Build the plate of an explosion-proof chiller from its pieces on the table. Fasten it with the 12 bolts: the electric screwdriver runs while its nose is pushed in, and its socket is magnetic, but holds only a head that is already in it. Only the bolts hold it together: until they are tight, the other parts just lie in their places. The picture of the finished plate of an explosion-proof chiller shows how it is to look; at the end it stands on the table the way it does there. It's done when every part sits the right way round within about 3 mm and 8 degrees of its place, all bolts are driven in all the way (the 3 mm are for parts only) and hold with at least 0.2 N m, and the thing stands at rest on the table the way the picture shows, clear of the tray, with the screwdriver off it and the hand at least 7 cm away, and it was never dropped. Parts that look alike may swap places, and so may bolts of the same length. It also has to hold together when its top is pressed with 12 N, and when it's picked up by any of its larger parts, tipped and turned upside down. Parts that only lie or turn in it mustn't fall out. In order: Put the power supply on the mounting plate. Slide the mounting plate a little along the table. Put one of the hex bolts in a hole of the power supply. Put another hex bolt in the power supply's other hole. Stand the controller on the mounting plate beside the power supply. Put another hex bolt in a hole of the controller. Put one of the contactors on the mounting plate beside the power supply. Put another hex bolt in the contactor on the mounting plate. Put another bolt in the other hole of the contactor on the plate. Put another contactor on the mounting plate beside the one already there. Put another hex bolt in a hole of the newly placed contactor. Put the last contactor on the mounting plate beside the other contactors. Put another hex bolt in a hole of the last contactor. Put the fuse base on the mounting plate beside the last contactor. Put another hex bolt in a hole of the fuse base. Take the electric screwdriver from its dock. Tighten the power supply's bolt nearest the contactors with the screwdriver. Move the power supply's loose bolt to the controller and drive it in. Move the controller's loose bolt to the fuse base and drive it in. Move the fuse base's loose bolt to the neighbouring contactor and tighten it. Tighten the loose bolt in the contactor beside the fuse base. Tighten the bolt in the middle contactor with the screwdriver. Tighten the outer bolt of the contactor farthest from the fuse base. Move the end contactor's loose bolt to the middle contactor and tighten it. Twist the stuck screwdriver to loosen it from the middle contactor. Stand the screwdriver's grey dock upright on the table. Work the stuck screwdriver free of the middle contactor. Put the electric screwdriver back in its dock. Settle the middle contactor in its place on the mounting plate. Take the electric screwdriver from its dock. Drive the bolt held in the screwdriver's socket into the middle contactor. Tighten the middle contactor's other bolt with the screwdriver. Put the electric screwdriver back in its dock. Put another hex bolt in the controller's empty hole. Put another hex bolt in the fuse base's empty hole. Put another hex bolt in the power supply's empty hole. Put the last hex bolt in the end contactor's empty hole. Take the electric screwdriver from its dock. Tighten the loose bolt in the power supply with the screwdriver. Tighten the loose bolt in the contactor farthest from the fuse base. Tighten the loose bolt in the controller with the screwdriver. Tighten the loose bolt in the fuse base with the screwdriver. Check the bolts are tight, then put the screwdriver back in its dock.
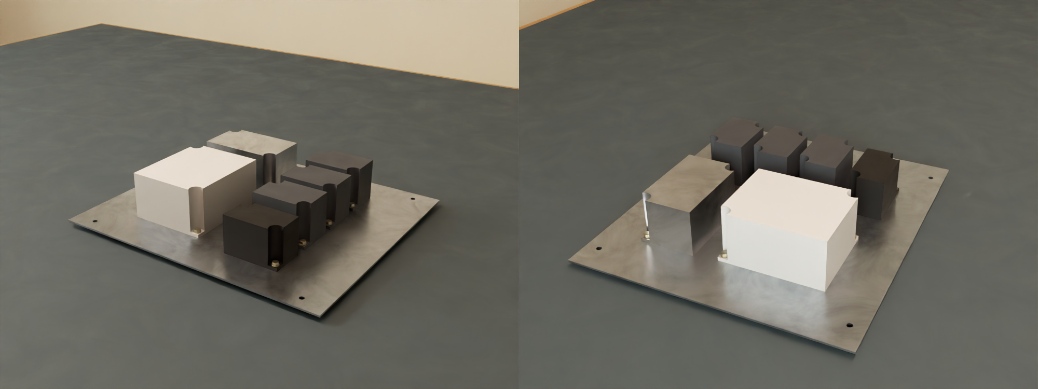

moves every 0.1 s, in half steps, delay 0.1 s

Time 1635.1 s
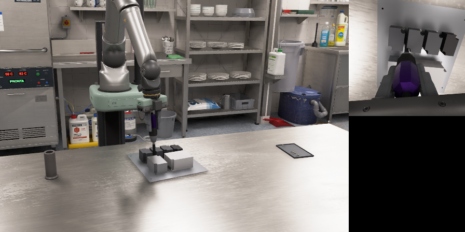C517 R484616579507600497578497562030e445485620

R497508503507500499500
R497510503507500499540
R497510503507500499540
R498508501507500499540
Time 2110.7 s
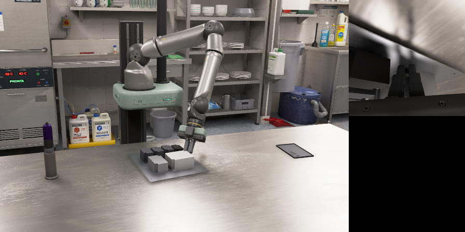C517 R515648582476580445592501461006e544527664

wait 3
R500504497
R502502499498500501500
R502500499
R503498500497500500500
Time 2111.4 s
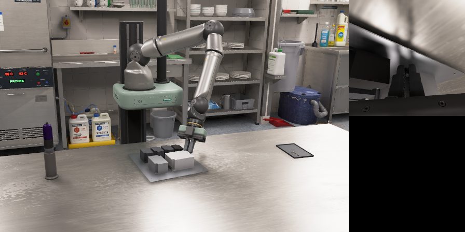C517 R515648582475580445592501460006e545528664

R504498499497500500500
R504502499
R501506502503500500500
R500506503504500499500
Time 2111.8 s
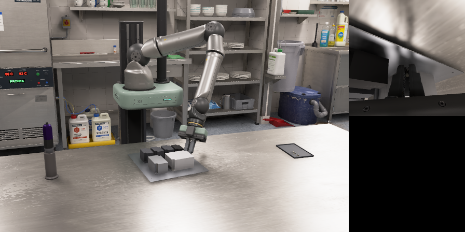C517 R516647582475579444592501460006e545528666

R500508503
hold
hold
hold
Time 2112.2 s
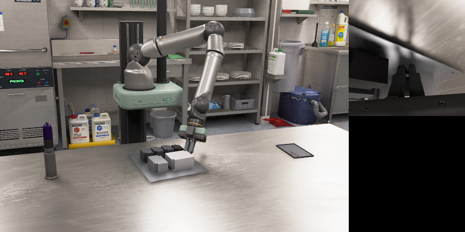C517 R516647582475579444592501460006e545528665

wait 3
R500506503
R497504503
R495502504500500500500
R494498505498500501500
R495500504
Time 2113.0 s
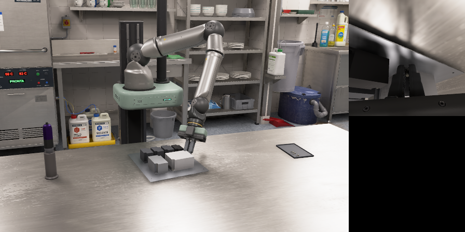C517 R515647582475579444592500460006e545528665

R497504500
R499506498503500500500
R500506500504500499500
R498504501
